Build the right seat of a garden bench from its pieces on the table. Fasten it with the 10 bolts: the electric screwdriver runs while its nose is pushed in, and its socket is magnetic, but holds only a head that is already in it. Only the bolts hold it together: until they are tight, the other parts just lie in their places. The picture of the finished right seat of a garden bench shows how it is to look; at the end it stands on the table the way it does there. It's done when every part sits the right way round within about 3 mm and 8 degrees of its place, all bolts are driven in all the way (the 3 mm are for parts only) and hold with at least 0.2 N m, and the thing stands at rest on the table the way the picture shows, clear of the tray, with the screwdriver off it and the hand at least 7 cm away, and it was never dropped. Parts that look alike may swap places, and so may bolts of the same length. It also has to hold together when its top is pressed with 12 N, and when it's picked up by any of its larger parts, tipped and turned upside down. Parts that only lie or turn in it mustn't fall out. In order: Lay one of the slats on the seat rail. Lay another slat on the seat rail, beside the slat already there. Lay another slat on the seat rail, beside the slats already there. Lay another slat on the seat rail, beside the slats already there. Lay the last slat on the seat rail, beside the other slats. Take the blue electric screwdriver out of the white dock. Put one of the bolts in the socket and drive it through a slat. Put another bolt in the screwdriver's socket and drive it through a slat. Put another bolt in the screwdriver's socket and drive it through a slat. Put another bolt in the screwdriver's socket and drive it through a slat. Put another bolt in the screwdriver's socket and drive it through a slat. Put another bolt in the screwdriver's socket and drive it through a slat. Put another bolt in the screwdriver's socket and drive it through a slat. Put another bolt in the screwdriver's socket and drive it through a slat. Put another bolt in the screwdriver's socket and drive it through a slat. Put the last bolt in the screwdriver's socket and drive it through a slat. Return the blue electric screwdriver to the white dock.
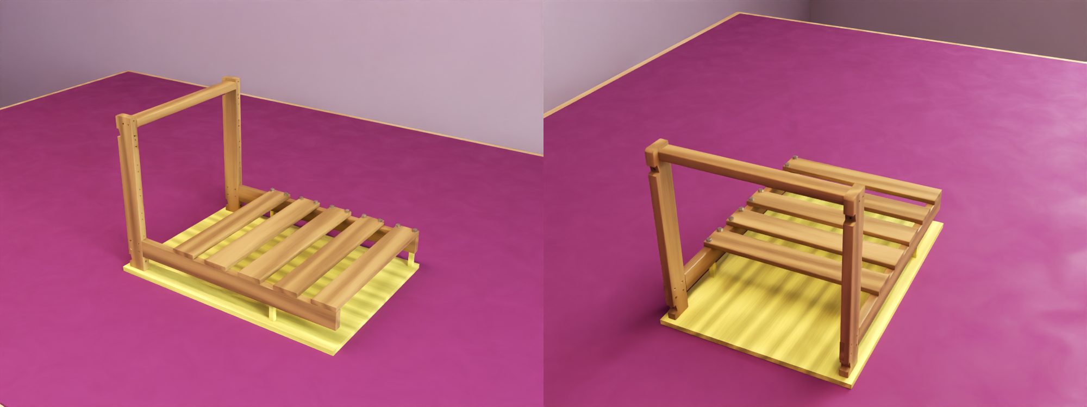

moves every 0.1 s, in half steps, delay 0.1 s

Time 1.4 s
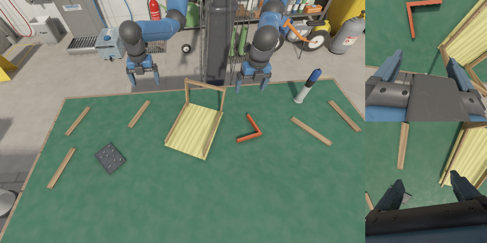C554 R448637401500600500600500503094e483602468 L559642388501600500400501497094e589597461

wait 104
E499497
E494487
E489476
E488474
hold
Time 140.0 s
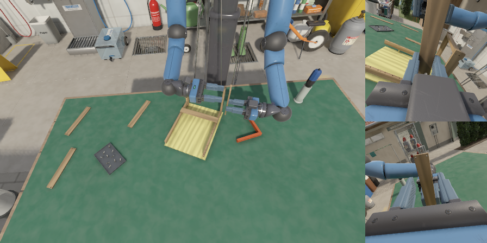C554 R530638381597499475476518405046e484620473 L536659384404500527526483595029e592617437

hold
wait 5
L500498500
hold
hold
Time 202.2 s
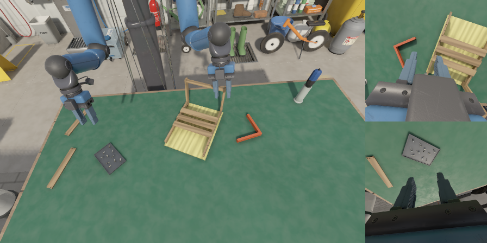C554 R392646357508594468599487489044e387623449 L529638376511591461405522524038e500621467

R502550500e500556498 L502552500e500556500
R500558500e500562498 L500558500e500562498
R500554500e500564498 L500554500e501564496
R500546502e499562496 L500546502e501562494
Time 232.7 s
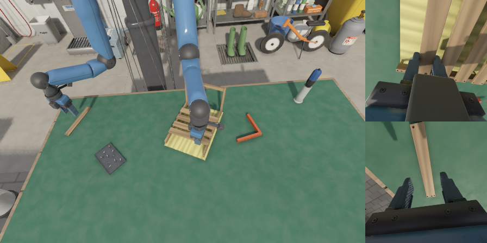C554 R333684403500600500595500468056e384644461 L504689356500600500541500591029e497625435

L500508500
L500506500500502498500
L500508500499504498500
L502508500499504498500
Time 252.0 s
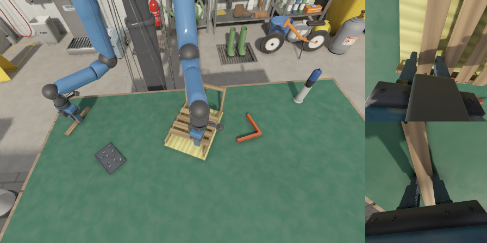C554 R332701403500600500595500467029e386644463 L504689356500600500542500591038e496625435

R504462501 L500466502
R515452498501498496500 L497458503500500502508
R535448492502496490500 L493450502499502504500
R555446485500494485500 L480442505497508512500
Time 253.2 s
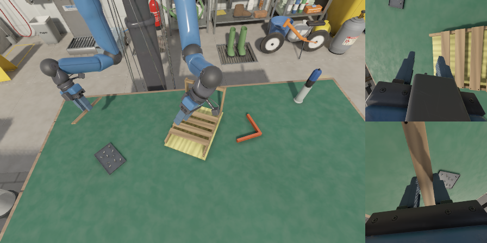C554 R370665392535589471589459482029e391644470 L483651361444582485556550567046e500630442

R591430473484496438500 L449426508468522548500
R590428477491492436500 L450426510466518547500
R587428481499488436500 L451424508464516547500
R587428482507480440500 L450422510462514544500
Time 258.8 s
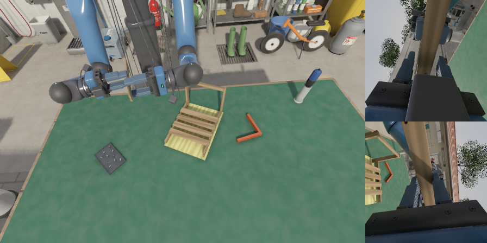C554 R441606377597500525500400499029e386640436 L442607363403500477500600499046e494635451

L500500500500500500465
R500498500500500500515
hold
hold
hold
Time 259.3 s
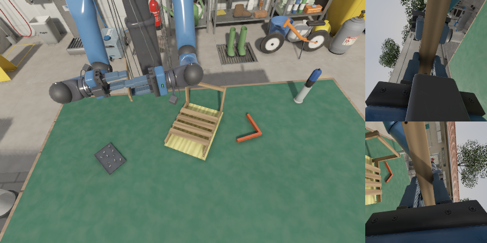C554 R441606377597500525500400499029e386640436 L442606363403500477500600500029e494635451

hold
hold
hold
hold
hold
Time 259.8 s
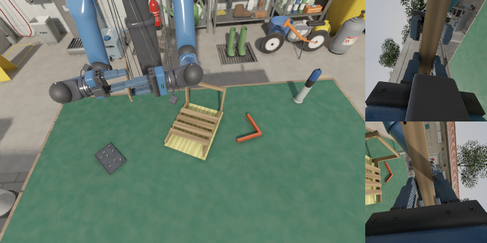C554 R441606377597500525500400499044e386640436 L442607363403500477500600499029e494635451

R494500499 L505498503
R486500497 L513498505
R479500495 L524504504502500499500
R469500492 L533512502503500497500
R461506490497502503500 L538530497511498488500
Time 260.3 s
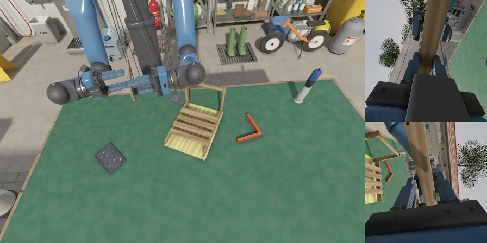C554 R439606377597500525500400499044e385639435 L445607364403501477501600500029e495636452

R458520487496504509500 L542556488520498478500
R457542483493508521500 L546574481528498470500
R458566479489514536500 L553584476536494462500
R456576477485520546500 L556586475542490455500
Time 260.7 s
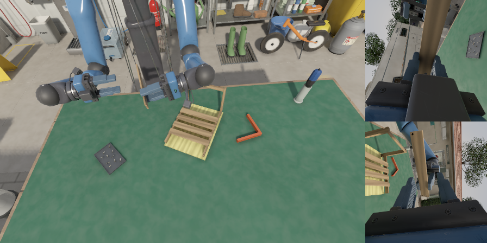C554 R429611374597508521508400503044e383639434 L454618362405518476515598514029e498634450

R455576474480526547500 L555586477543488453500
R454574476478528548500 L553582478539486452500
R456570479479526550500 L552578480537482451500
R456564479481522553500 L554576481537480451500
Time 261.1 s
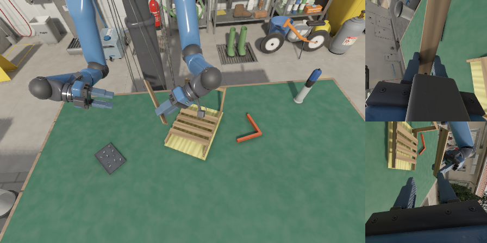C554 R420628368590543500543410511044e381640438 L467637356419556480543578545029e500630442

R456564479482518555500 L556576481535478451500
R453564480486514556500 L557574479531474450500
R451566480492512558500 L557576479527472449500
R449566481494512558500 L558576482525472451500
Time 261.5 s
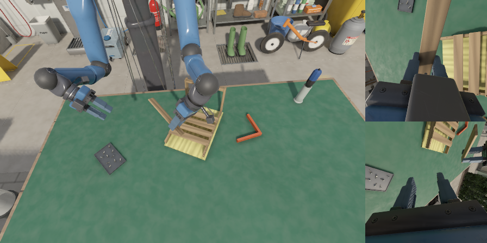C554 R410643363564574481577437513044e383641442 L479654352449585488555544571029e499625435

R447568481492512558500 L561578480523472450500
R447566483491512553500 L559576480518474453500
R451560484491512545500 L554574481513476458500
R462546486492510533500 L541566483508482469500
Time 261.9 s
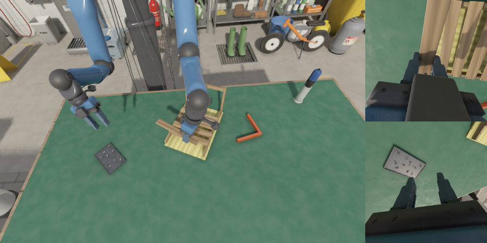C554 R398658359526592472596475508044e386642446 L492671348484599497548510587029e496620428

R475530492493506519500 L523558489502492484500
R487516495496504509500 L511546497500498494500
R496506499499502504500 L504534501
L502520500
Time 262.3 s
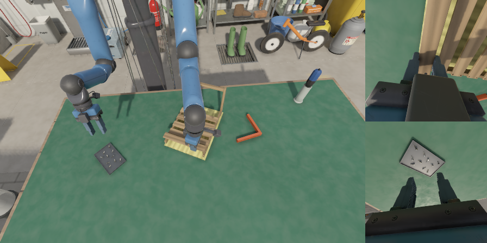C554 R392665357509594467600492504044e387643449 L499684345500600501542499591029e495616424

R500498500
L500502500
hold
hold
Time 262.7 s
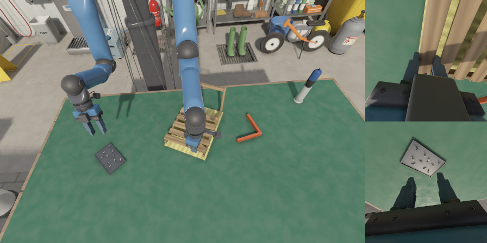C554 R392665357508594467600492504044e387643449 L499687345500600500542500591029e495615424

hold
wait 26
L500504500
L500510500500498500500
L500514498
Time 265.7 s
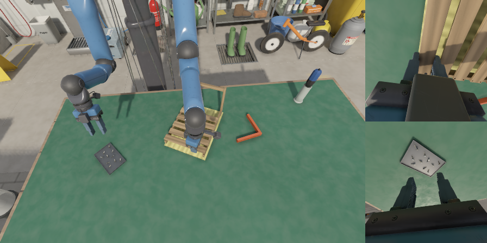C554 R392665357508594467600492504044e387643449 L499688345500600501541500591029e495615424

L500512498
L500510500
L500508500
L500506498499500498500
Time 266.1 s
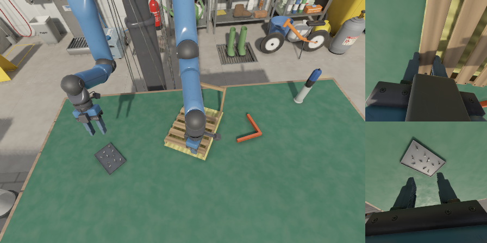C554 R392665357508594467600492504044e387643449 L499690345499600501541500591029e495614423

L500508500499502498500
L502510500499504498500
hold
hold
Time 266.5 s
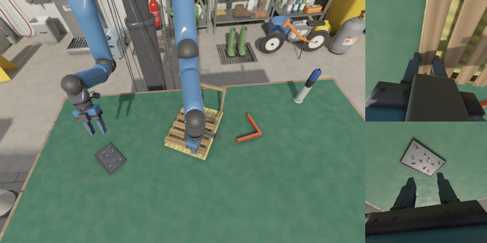C554 R392665357508594467600492504044e387643449 L499690345500600500542500591029e495613422

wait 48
L500508500
L500502500500500500500
L500500500500500500515
R500500500 L500498500500500500509
hold
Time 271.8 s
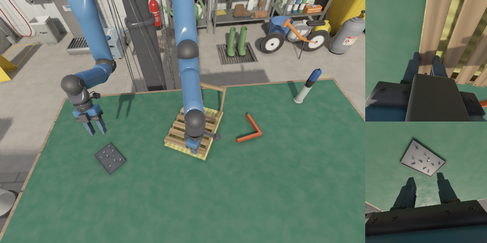C554 R392665357508594467600492504044e387643449 L499690345500600500541500591029e495614423

hold
L500496500
L500488500
L500476500
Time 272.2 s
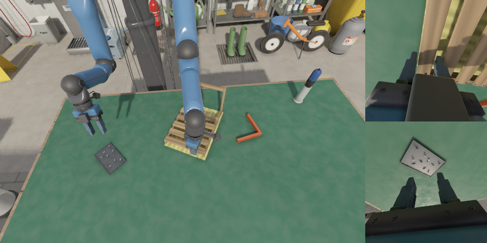C554 R392665357508594467600492504044e387643449 L499690345500600500542500591038e495614423

L502464500
L505454505500496500500
L509450513498490500500
L517450523494480499500
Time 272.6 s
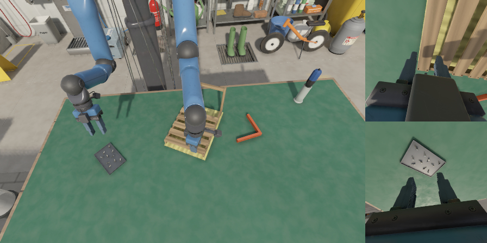C554 R392665357508594467600492504044e387643449 L500682345500600500540500591038e495616425

L532454537490464500500
L540454545485450500500
L542456546484442500500
L541458541481440501500
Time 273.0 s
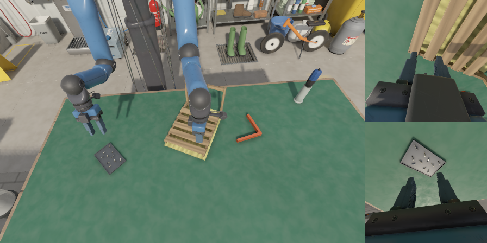C554 R392665357508594467600492504044e387643449 L506672352502600492516508598038e497626435

L540460537480440505500
L538458536480438507500
L540458537481440510500
L540456539481442512500
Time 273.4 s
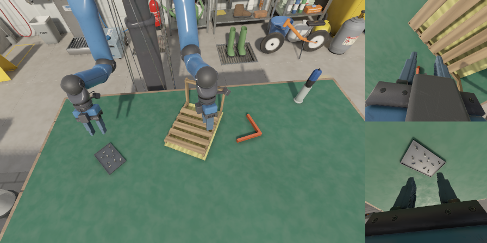C554 R392665357508594467600492504044e387643449 L515662361505597478470523593038e499633447

L539454541478442513500
L539454541480446514500
L537456540482452514500
L533462535485462511500
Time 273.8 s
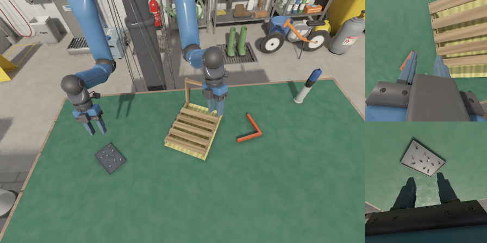C554 R392665357508594467600492504044e387643449 L523652370509593465432531566038e500637457

L524474527490476508500
L513486516495488505500
L504494507
hold
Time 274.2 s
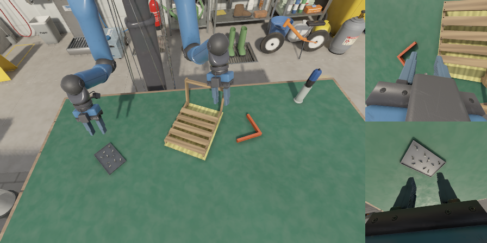C554 R392665357508594467600492504044e387643449 L529646376510591459418531548038e501639461

hold
hold
hold
R500496500 L500498500
R500484500e500486500 L500486500e500486498
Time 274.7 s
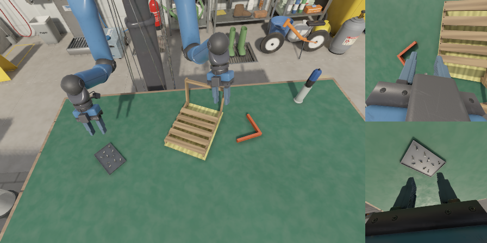C554 R392665357508594467600492504044e387643449 L529646376510591459418531548038e502639461

R500468500e500468500 L500468500e500468500
R500456500e500454502 L500456500e500454500
R500454502e500452502 L500454502e500452502
R500460502e500456502 L500458502e500456502
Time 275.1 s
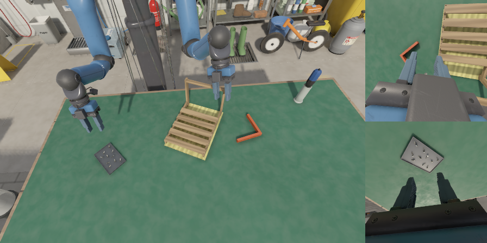C554 R392658357508594467600492504044e387637449 L529638376510591459418531548038e502633461

R500472500e500468502 L500472500e500468502
R500488500
L500498500
hold
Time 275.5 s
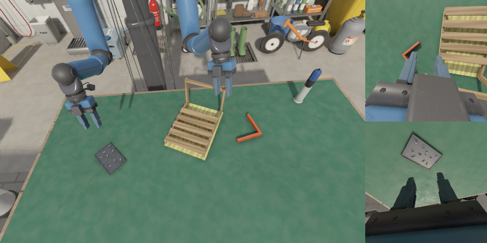C554 R392653357508594467600492504044e387630449 L529634376510591459418531548038e502626461

hold
hold
hold
B501505499
B505517498
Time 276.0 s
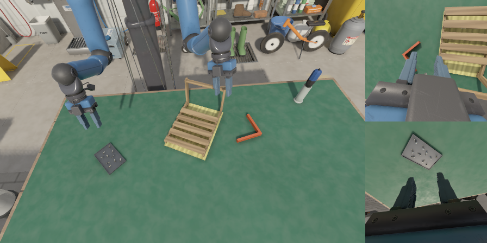C554 R392653357508594467600492504044e387630449 L529633376510591459418531548038e502626461

B509532496
B512543494
B513544494
B511537496
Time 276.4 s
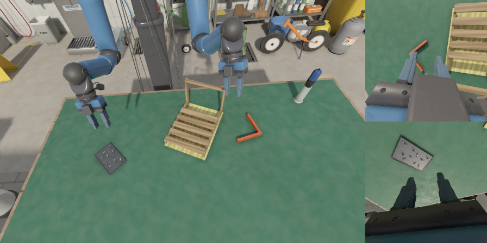C554 R405653357508594467600492502044e399630450 L542633374510591459419531549038e514626460

B506523497
hold
hold
hold
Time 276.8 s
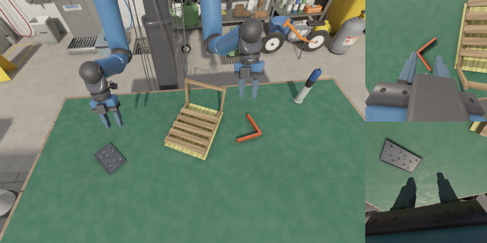C554 R414653357507594467600493501044e410630450 L552634373509591459419530550038e525626459

hold
hold
hold
hold
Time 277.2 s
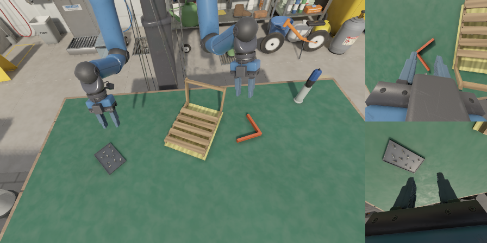C554 R413653357508594467600492501044e409630450 L550633373509591459419531550038e524626459

hold
hold
hold
hold
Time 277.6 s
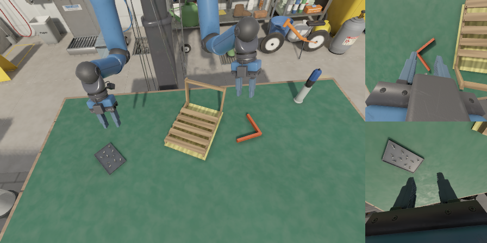C554 R412653357508594467600492501044e410630450 L549633373510591459419531550038e525626459

hold
hold
hold
hold
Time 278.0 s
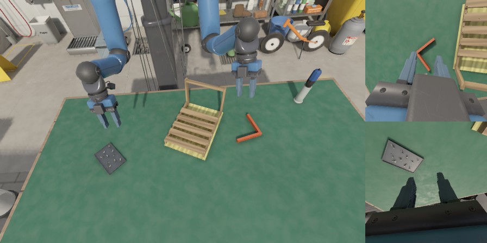C554 R413653357508594467600492502044e410630450 L550633373509591459419531550038e525626459

hold
hold
hold
hold
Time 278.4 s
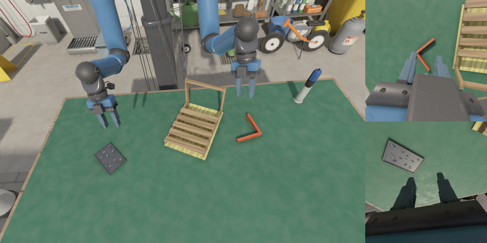C554 R413653357508594467600492501044e410630450 L550633373509591459419531550038e525626459

hold
hold
hold
hold
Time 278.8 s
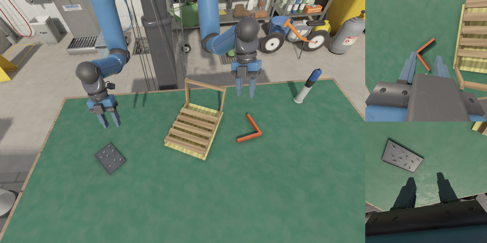C554 R413653357508594467600492501044e410630450 L550633373509591459419531550038e525626459

hold
hold
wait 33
L500500500500500500522
L507500504500498500500
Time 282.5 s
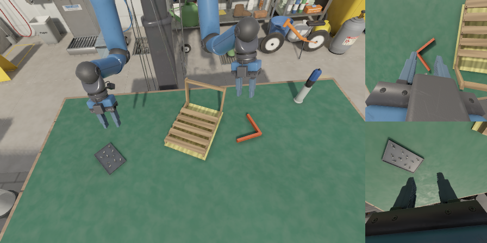C554 R413653357508594467600492501044e410630450 L550633373509591459419531550038e525626459

L518500510502496502500
L536504521503492505500
L557508527503486507500
L574510537504480509500
